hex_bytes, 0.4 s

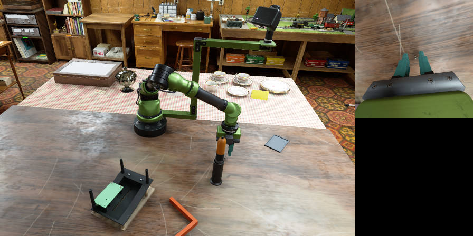R 227 720 836, 0 100 2, 99 1 -11, 28. Camera 1515, 1 55 84, 100 -2 0

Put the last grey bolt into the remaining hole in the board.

8087F98547FC7DE808B50
